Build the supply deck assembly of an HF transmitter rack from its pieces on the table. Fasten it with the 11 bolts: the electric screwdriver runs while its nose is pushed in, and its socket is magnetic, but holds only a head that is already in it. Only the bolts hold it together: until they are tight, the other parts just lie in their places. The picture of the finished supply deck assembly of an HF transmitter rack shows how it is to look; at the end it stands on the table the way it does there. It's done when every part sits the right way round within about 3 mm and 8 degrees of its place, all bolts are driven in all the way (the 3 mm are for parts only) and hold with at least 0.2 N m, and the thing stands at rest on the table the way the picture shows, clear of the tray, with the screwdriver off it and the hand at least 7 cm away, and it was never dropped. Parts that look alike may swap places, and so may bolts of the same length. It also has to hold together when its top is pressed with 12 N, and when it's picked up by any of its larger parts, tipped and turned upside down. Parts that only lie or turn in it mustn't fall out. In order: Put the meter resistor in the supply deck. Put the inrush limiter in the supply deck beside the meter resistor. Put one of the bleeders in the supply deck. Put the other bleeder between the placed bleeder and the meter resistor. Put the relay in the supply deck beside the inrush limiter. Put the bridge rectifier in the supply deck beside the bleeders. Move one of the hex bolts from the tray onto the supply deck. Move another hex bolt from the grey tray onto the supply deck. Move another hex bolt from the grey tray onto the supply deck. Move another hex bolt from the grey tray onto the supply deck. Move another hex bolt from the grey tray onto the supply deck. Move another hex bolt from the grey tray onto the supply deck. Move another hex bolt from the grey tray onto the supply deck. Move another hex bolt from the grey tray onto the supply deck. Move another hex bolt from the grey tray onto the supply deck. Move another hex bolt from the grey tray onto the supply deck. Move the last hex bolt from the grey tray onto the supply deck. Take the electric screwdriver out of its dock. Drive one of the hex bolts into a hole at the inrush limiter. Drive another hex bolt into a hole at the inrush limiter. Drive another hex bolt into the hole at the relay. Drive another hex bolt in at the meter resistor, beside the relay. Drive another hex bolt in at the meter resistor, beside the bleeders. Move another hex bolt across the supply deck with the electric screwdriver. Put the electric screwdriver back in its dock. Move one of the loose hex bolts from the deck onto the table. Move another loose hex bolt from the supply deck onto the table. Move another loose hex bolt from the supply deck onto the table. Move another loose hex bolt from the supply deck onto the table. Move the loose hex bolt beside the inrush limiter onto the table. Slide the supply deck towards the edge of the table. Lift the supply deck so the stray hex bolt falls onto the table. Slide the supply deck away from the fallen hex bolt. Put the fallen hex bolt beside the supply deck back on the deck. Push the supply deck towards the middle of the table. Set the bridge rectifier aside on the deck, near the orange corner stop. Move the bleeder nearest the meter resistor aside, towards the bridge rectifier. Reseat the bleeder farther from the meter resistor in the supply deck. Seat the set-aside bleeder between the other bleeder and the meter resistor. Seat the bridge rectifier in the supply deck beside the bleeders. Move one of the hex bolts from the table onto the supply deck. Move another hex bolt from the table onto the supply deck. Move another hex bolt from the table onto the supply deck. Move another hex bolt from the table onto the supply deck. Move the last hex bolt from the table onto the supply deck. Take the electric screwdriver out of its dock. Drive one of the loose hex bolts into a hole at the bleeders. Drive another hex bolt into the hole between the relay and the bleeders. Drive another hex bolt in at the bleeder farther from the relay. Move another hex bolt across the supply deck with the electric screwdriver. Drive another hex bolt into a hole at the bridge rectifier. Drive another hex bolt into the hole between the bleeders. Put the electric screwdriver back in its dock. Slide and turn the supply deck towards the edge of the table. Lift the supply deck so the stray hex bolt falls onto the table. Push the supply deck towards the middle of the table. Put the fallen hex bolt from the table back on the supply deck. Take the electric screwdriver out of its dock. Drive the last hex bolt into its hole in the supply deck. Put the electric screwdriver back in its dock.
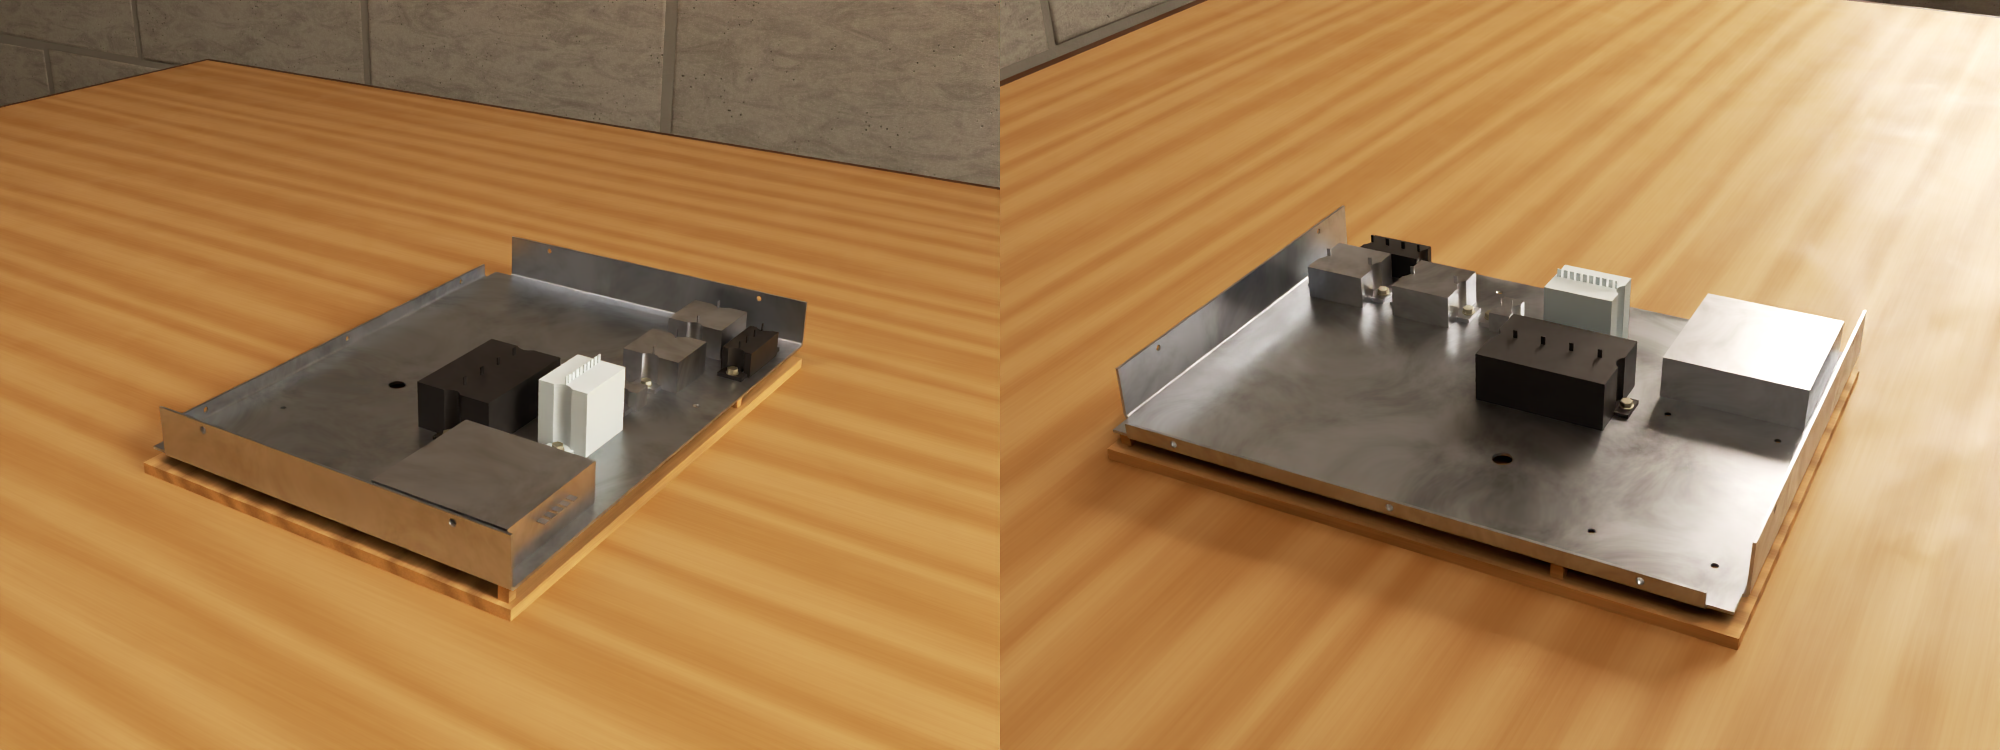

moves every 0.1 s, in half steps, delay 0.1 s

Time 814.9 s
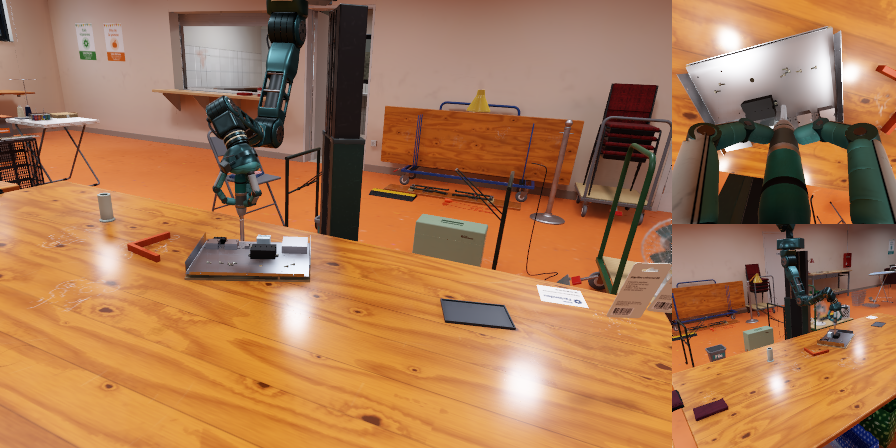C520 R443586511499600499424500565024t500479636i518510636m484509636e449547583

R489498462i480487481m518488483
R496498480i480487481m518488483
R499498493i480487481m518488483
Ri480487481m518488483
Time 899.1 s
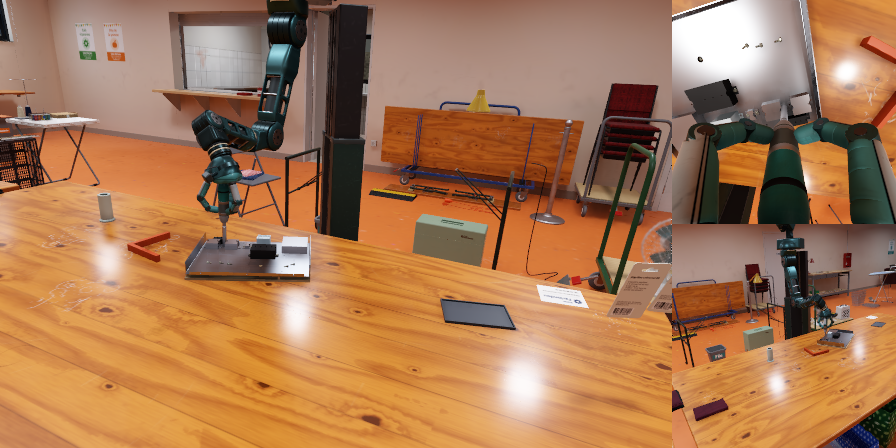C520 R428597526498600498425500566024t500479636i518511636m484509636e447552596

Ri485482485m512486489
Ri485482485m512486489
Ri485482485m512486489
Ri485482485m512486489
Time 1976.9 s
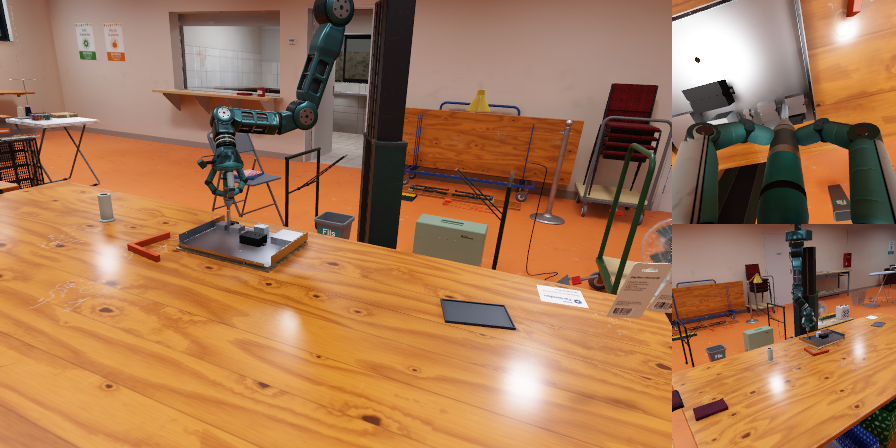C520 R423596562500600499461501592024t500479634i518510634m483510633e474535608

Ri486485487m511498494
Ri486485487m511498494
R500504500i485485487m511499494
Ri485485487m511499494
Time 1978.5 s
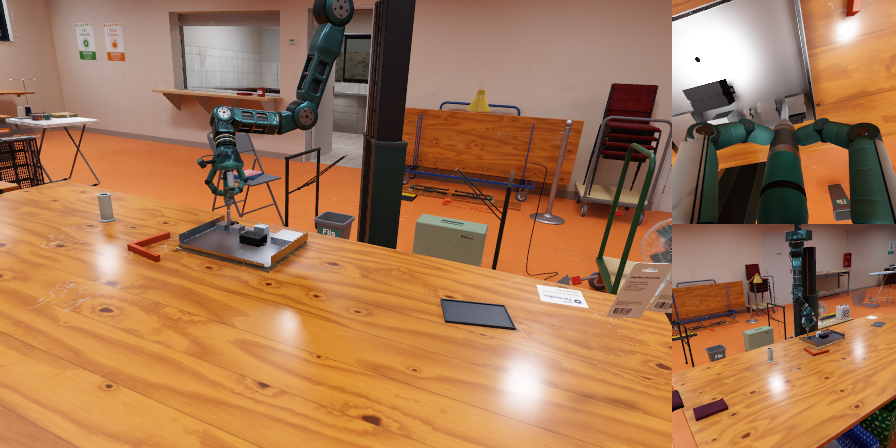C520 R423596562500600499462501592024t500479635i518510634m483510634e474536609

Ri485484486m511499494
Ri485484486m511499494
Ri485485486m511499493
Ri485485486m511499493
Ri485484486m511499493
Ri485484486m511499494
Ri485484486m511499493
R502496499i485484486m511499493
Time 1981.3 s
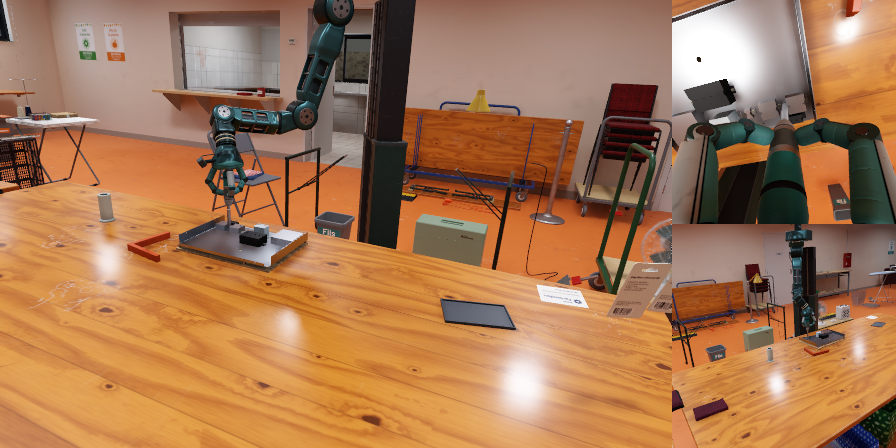C520 R423595562501600499462501592024t500479635i518510634m483510633e474536608

Ri485484486m511499494
R500500497i485484486m511499494
Ri485484486m511499494
R499500496i485484486m511499494
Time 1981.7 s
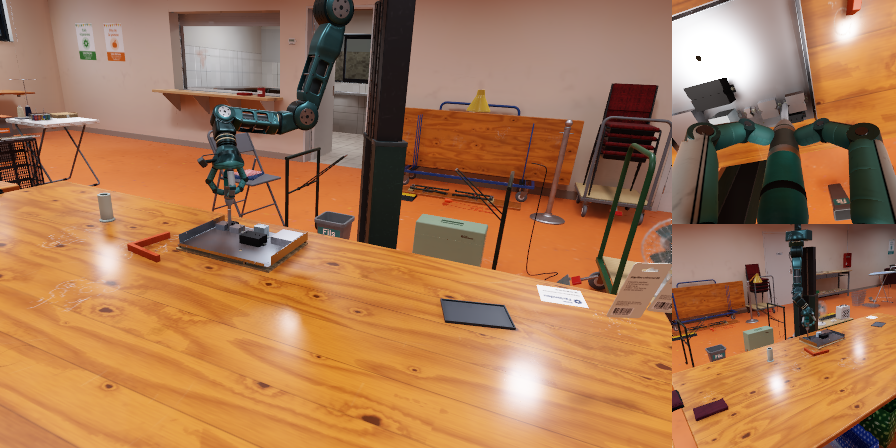C520 R423595562501600499462501592024t500479635i518510634m483510633e474536609

R498500494i485484486m511499494
Ri485484486m511499494
R497500497i485484486m511499494
Ri485484486m511499494
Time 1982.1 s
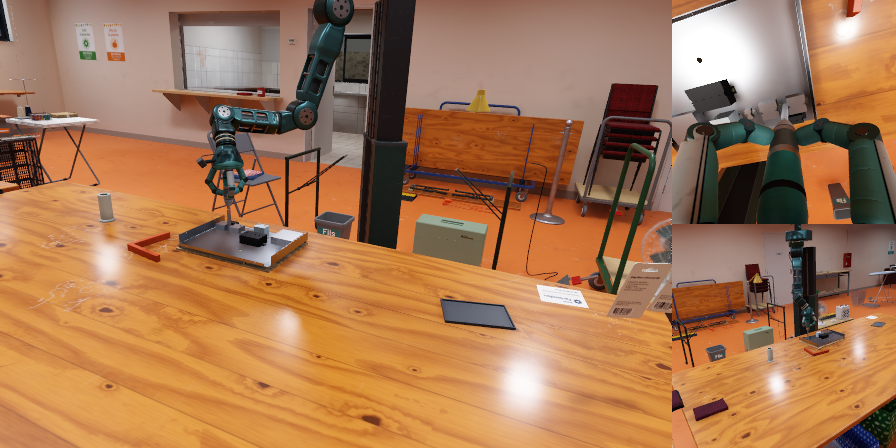C520 R423595561501600500462501592024t500479635i518510634m483510633e474535608

Ri485484486m511499494
R501500502i485484486m511499494
R500502503i485484486m511499494
R501502504i485484486m511499494
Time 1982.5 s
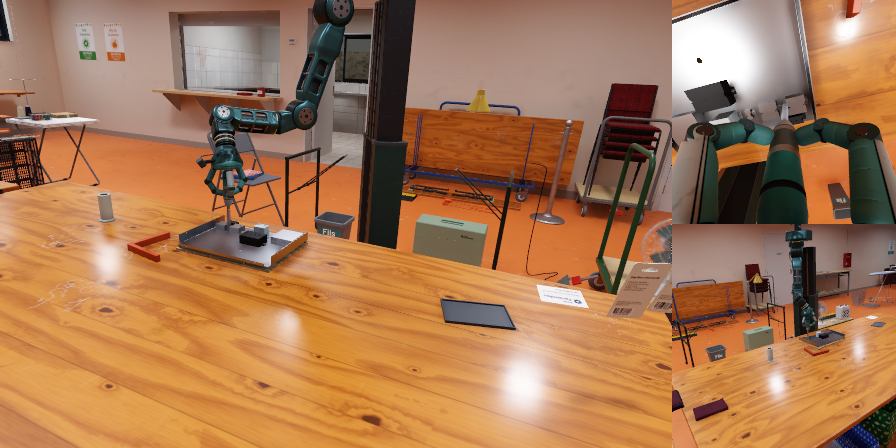C520 R423595561501600500462501592024t500479635i518510634m483510633e474535608

R503502503i485484486m511499494
R505500503i485484486m511499494
Ri485484486m511499494
Ri485484486m511499494
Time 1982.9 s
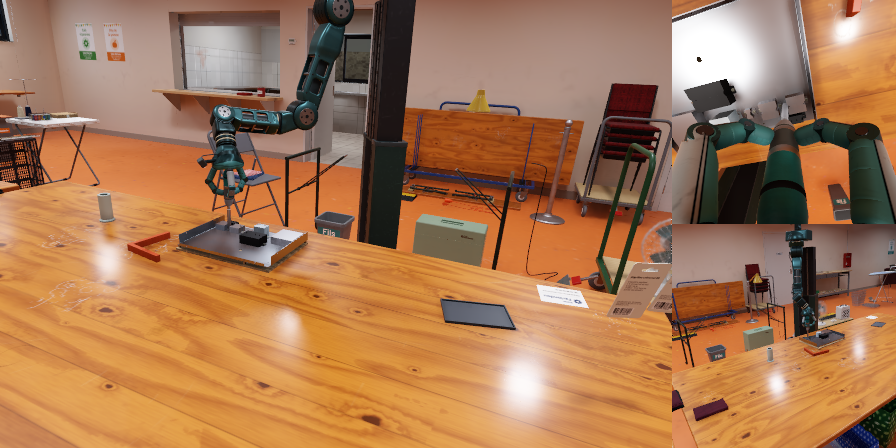C520 R423595562500600499462501592024t500479635i518510634m483510633e474536609

Ri485484486m511499494
R499500498i485484486m511499494
R495500497i485484486m511499494
Ri485484486m511499494
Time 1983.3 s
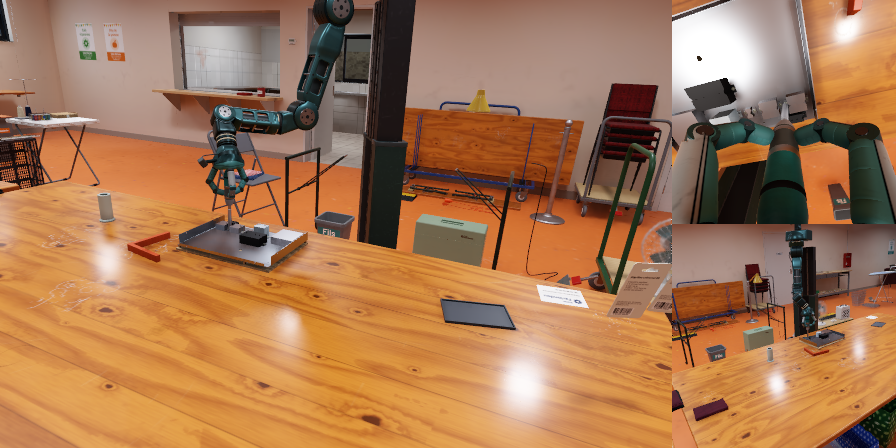C520 R423595562501600499462501592024t500479635i518510634m483510633e475536609

Ri485484485m511499494
R500502500i485484485m511499494
R502502499i485484486m511499494
R503502497i485484486m511499494
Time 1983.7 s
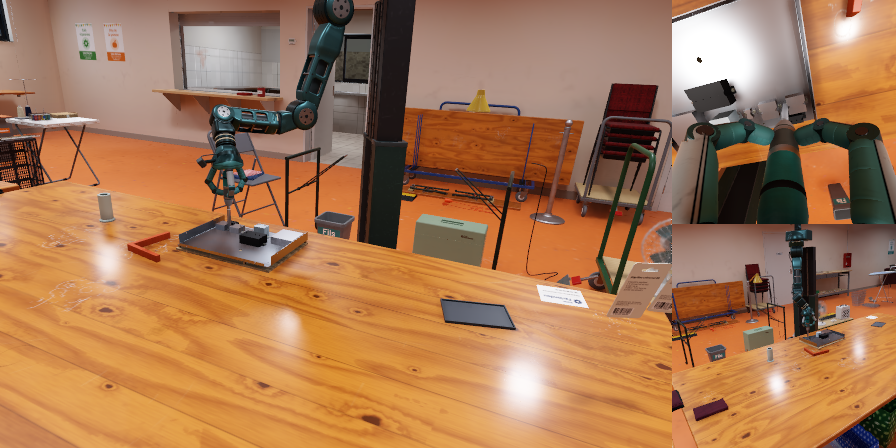C520 R423595561501600499462501592024t500479635i518510634m483510633e474535608

R502502496i485484486m511499494
Ri485484486m511499494
R500502500i485484486m511499494
R498502504i485484486m511499494
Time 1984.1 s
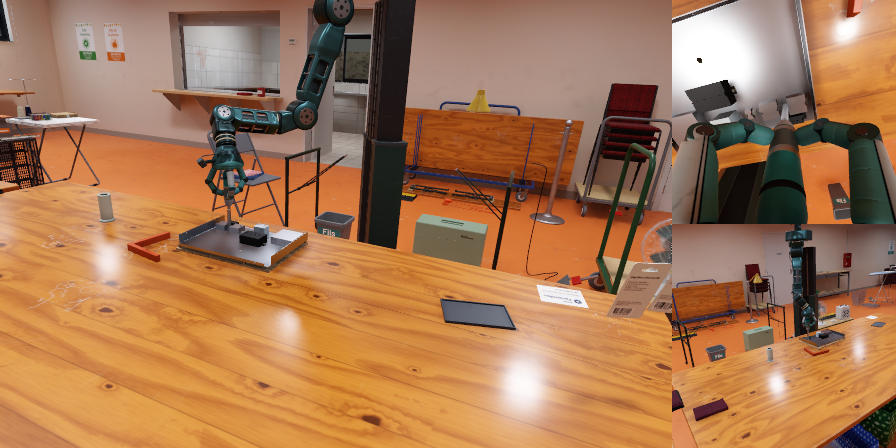C520 R423595561500600500462500592024t500479635i518510634m483510633e474535608

R497502505i485484486m511499494
R498502504i485484486m511499494
Ri485484486m511499494
R500502500i485484486m511499494
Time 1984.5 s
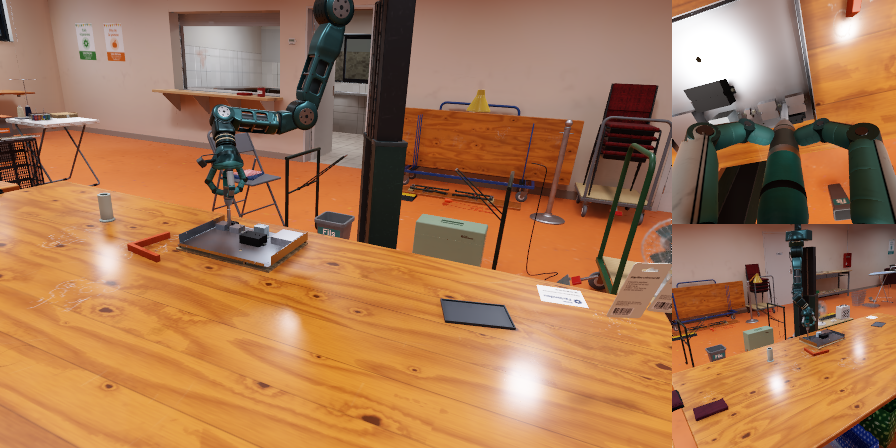C520 R423595562501600499462501592024t500479634i518510634m483510633e474535608

Ri485484486m511499494
R500504500i485484486m511499494
Ri485484486m511499494
R500506500i485484486m511499494
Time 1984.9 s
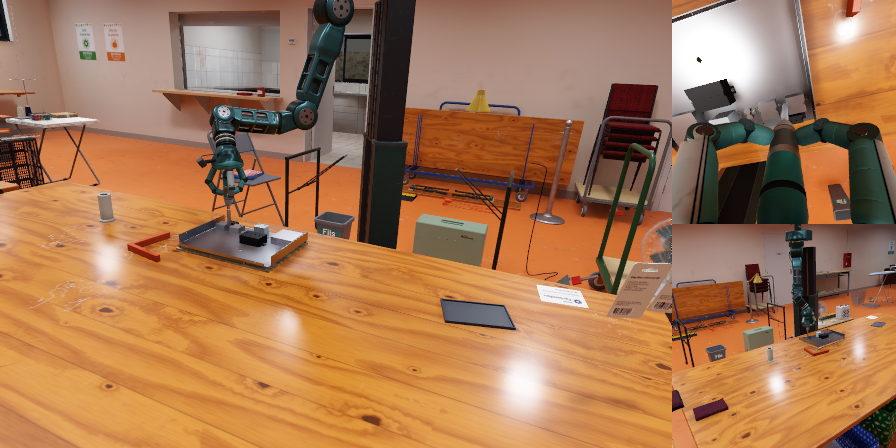C520 R423595562501600499462501592024t500479634i518510634m483510633e474535608

R502508499i485484486m511499494
R500510500i485484486m511499494
Ri486484486m511499494
R500508500i486484486m511499494
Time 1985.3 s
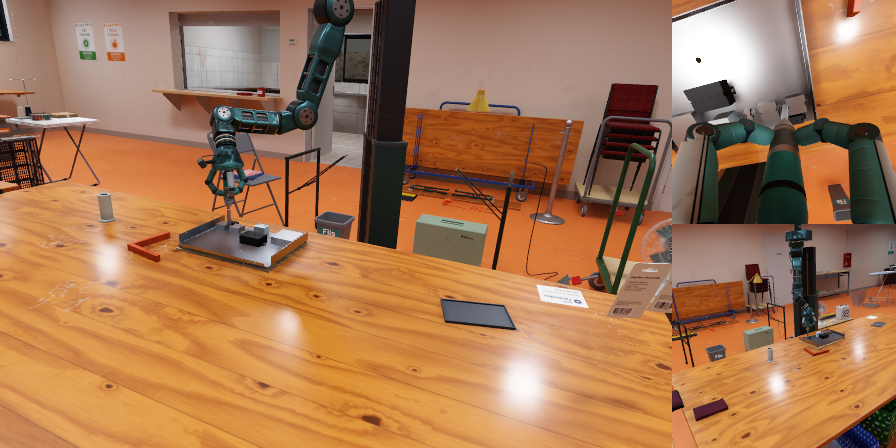C520 R423596561500600499461501592024t500479634i518510634m483510633e474535608

Ri487485488m511499494
R502506499i486484487m511499494
Ri486484486m511499494
Ri486484487m511499495
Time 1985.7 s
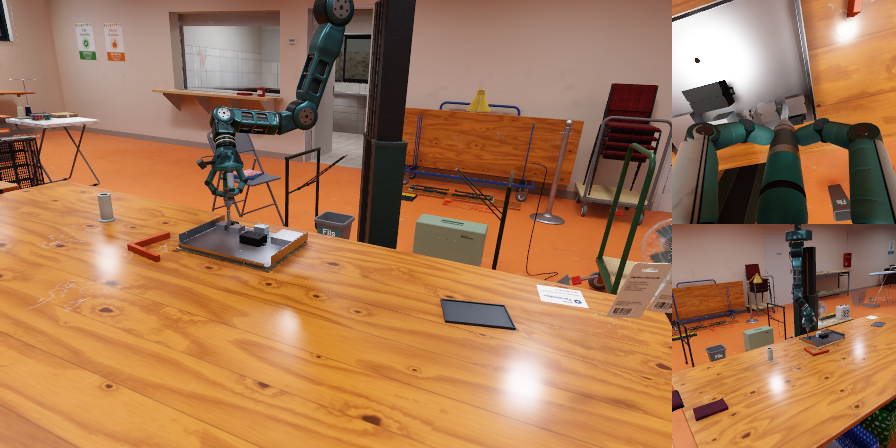C520 R423597561500600499462501592024t500479634i518510634m483510633e474535608

R503506500i486484487m511499494
Ri486484487m511499494
R501506502i486484487m511499494
Ri486484487m511499494
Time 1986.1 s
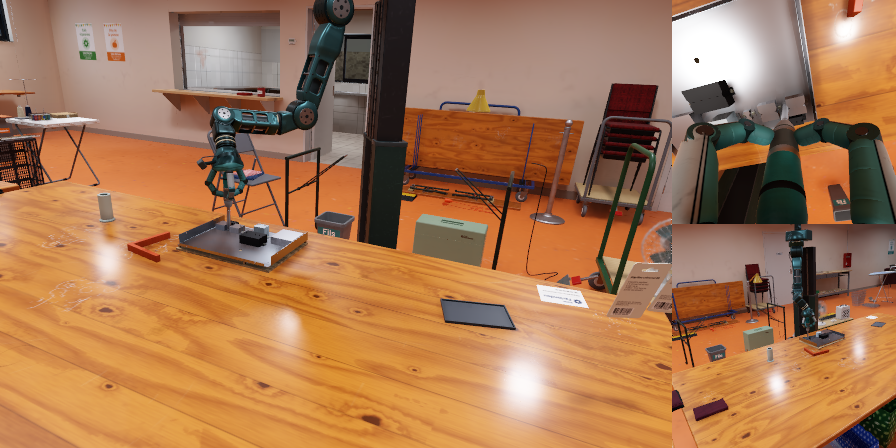C520 R423597561500600499462501592024t500479634i518510634m483510633e474535608

Ri486484487m511499494
Ri486484487m511499494
R500506500i486484487m511499494
Ri486484487m511499495
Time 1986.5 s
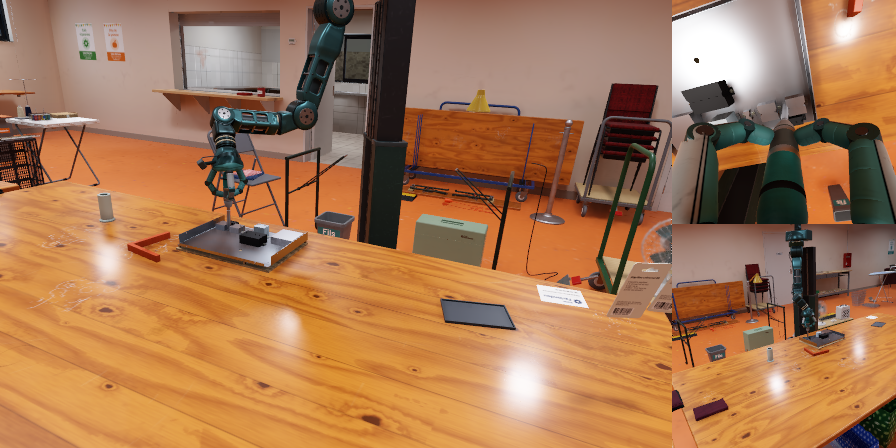C520 R423597561500600499461501592024t500479634i518510634m483510633e474535608

Ri486484487m511499495
Ri486484486m511499494
Ri486484486m511499494
R500504500i486484487m511499495
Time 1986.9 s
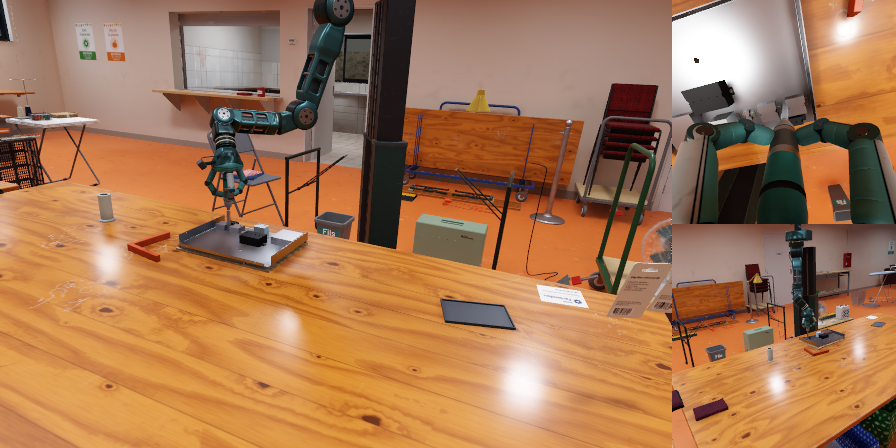C520 R423597561500600499461501592024t500479634i518510634m483510633e474535608

R500500500i486484487m511499495
R500498500i486484486m511499494
R500496500i486484486m511499494
Ri485484486m511499494
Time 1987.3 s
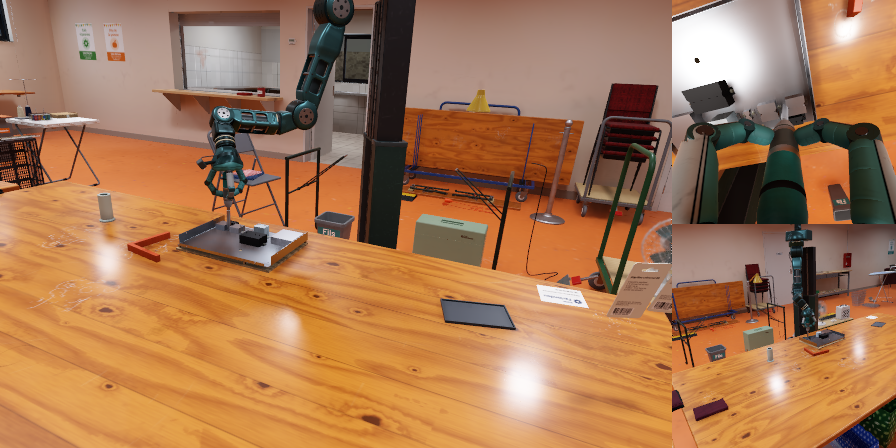C520 R422596561500600499462501592024t500479634i518510634m483510633e474535608

R500496500i485483485m511499494
Ri485484486m511499494
Ri485483485m511499494
Ri485483485m511499494
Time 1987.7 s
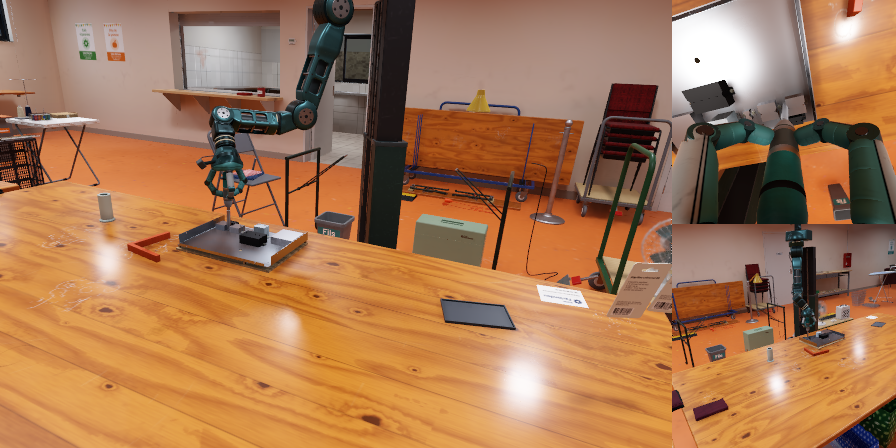C520 R422596561501600499462501592024t500479635i518510634m483510633e474535608

Ri485483485m511499494
Ri485483485m511499494
R502498499i485483485m511499494
R504500499501500502500i485483485m511499494
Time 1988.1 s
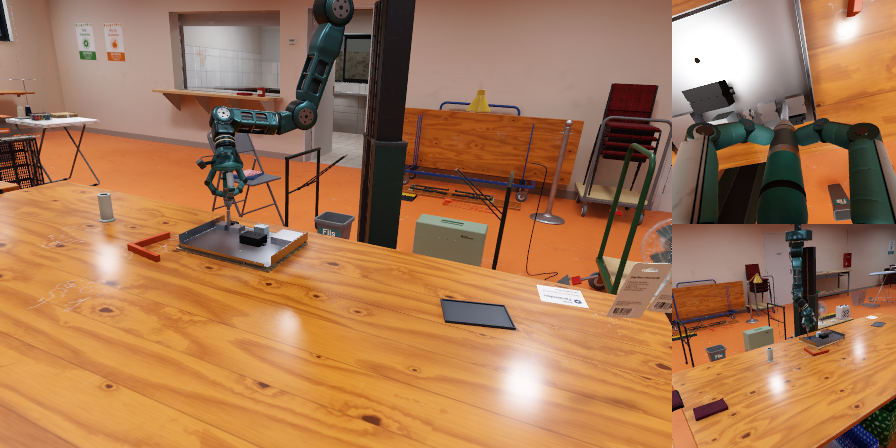C520 R422596561501600499462501592024t500479635i518510634m483510633e474535608

R506504501i485483485m511499494
R506506501501500502500i486484486m511499494
R507508502501500502500i486484486m511499494
R506510501503500503500i486484486m511499494
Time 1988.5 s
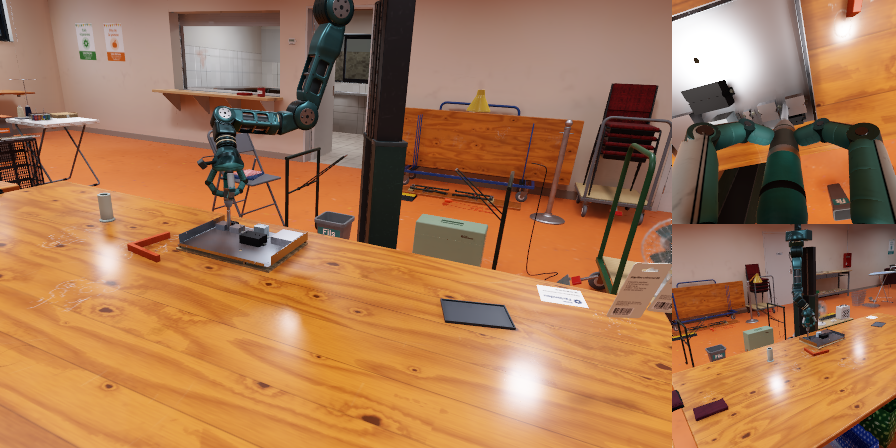C520 R423597561499600500462500592024t500479634i518510634m483510633e475536608

R507510499503500503500i486484486m511499494
R507510499i486484486m511499494
R506510501501500502500i486484487m511499495
R506510501501500502500i487484487m511499494
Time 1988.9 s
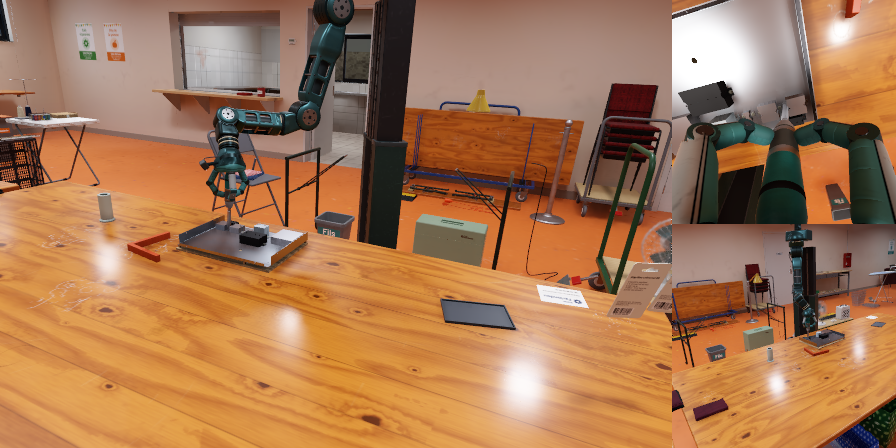C520 R424597561496600501462498592024t500479634i518510634m483510633e476536609

R506510501501500502500i487484487m511499494
Ri486484487m511499494
R504510502i485484486m513498494
Rt501510494i486485487m516496491
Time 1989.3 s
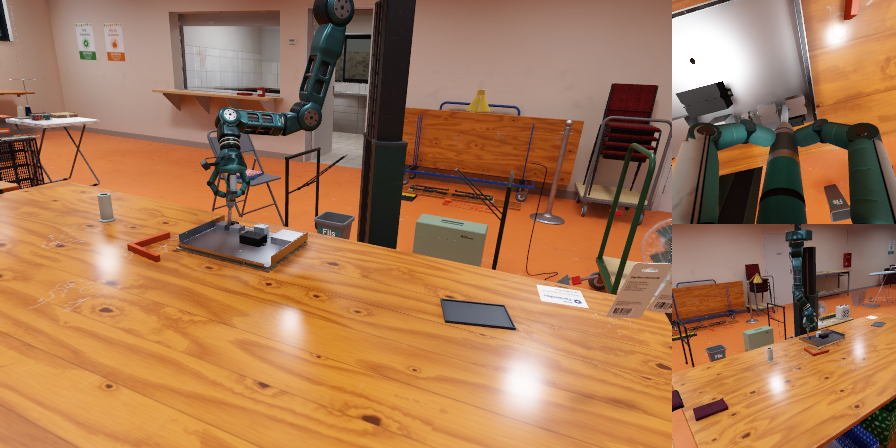C520 R424597561494600501461497592025t500481633i517510633m480512635e477536609

Ri489487490m518495489
Ri492488493m519494488
Rt500513491i496490496m519493487
Ri497491497m519493487
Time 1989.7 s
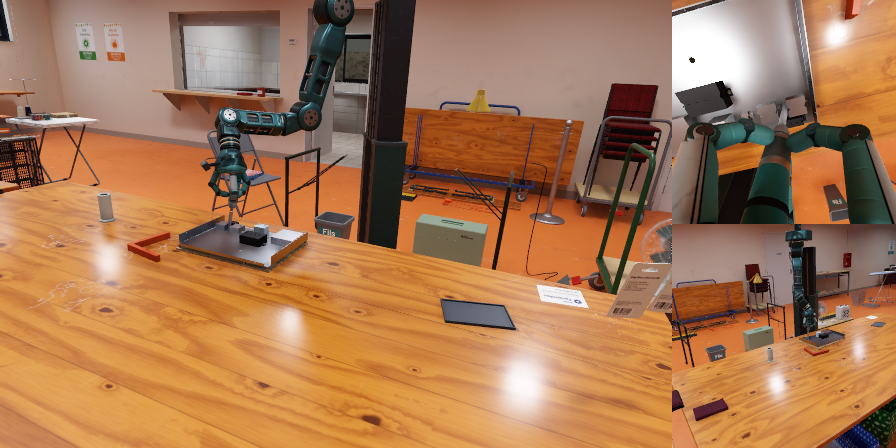C520 R424598561494600501461497592023t500479635i510506629m478513636e477536609

R503506500i497491498m519493486
R503500500i498491499m520492486
R503496500i498492499m520492485
R503498500i499492500m520491485
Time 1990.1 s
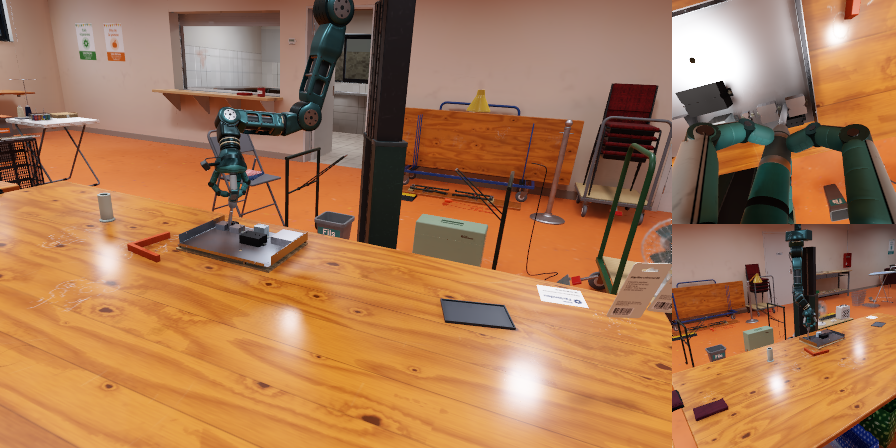C520 R424597561494600501461496592023t500479635i510506629m478513636e477536609

R503498500t500513490i499492500m520491484
Ri500493500m521491484
Ri500493501m521490483
Ri500493501m521490483
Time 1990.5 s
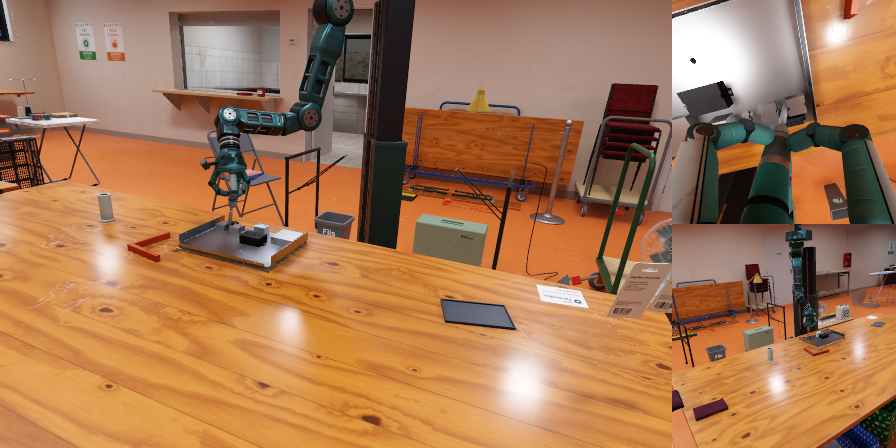C520 R424597561495600502462496592023t500479635i510506630m478513636e477536609

Ri501494501m521490482
Ri501494501m521490482
Ri501494501m521489482
R503496500i501494501m522489481
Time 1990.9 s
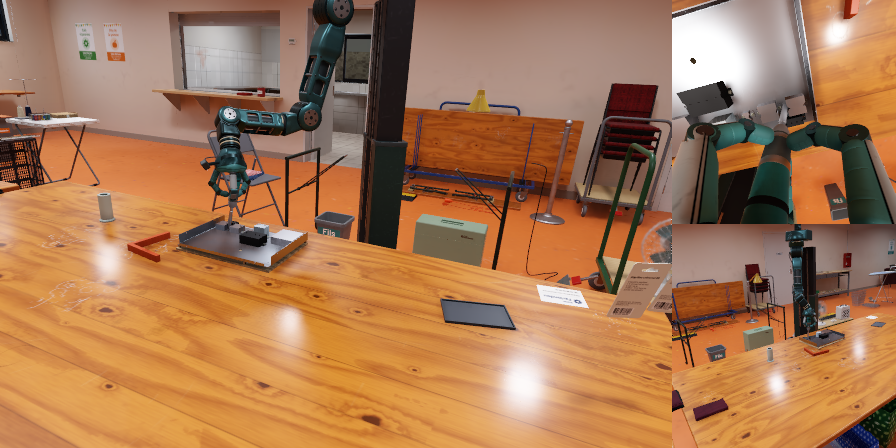C520 R424597561495600502462496592023t500479635i511506631m478513636e477536609

R503492500i501494500m522489481
R503490500i502494500m522488480
R503486500i502495500m522488480
Ri502495500m522488479
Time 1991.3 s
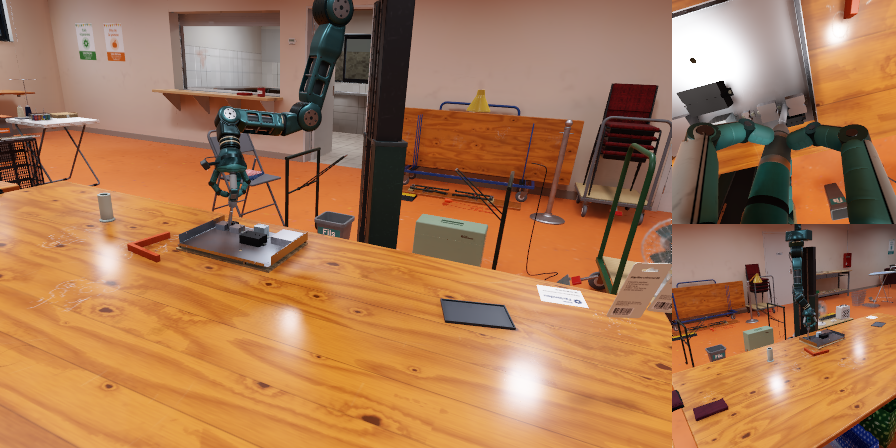C520 R424597561495600502462496592023t500479635i511506632m478513636e478537609

Ri502495501
Ri503495501m522487479
Ri503495501
R499500498i503495501
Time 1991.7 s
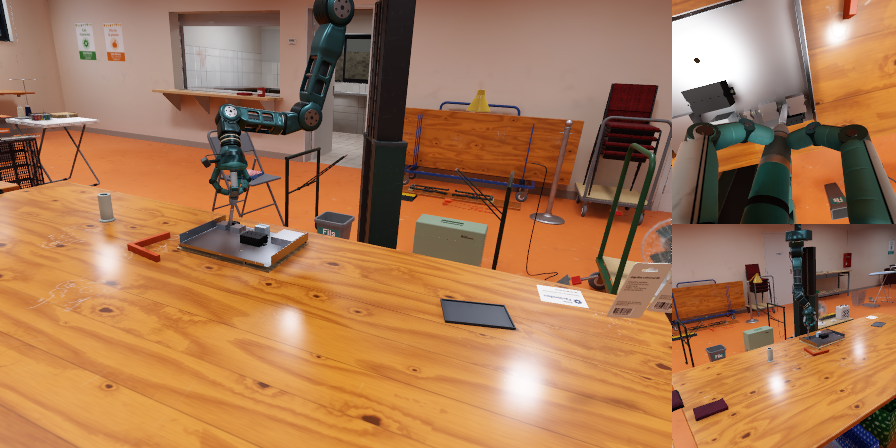C520 R425595561495600501462497592023t500479635i511506633m478513636e477536609

Ri503496500
Ri503496500m522486478
Ri503496500m522486478
Rt500511493i492495490m521487481
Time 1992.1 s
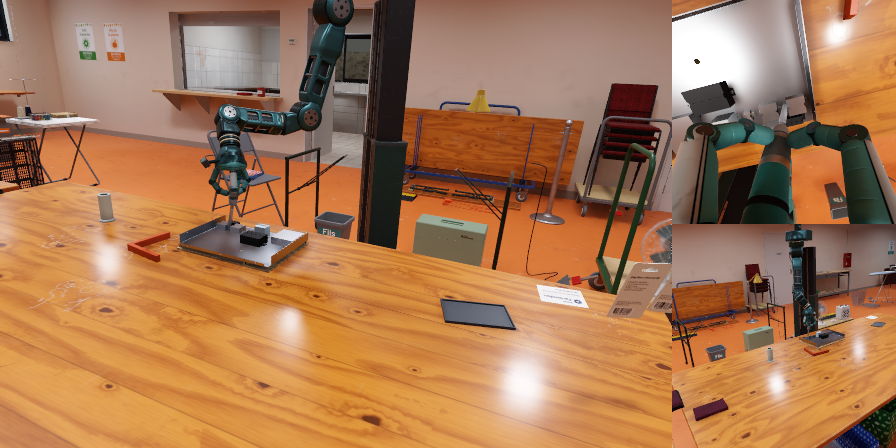C520 R424595561495600502462497592024t500479635i511507634m478513636e477536609

Rm521487481
Ri494497494m522486480
Rt500512492i495497495m522486478
Ri495498496m522486478
Ri495498496
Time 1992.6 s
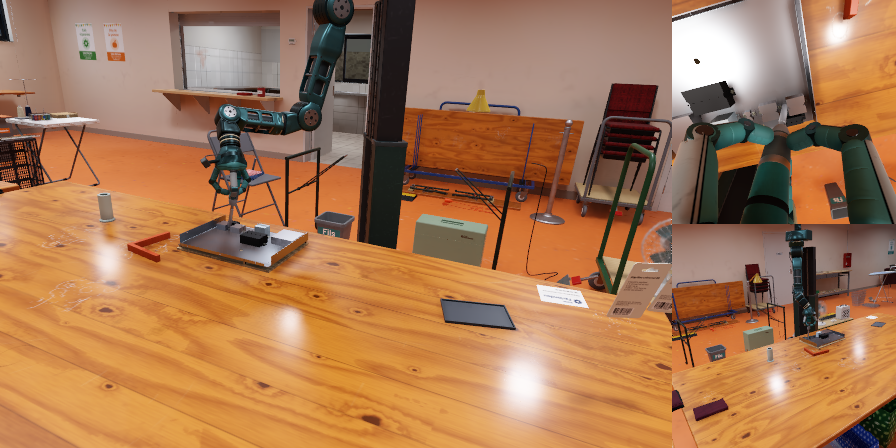C520 R424595561495600502462497592023t500478635i511506632m478513636e477536609

Ri495498496m522487479
Ri495498497m522487479
Ri495499497m522487478
Ri495499497m522486478
Ri495499497
Ri496499498
Ri496500498
Ri496500498
Ri496500498m522487477
Ri496500499m522487477
Ri496500499m522487477
Ri496501499
Ri496501499
Ri496501499
Ri496501500
Ri497502500
Ri496502500
Ri496502500
Ri496502500
Ri496502500
Ri496502500
Ri496503500m523487476
R501496502i496503500
R501492502i496503500
R503480500i496503500
R503466500i496503500
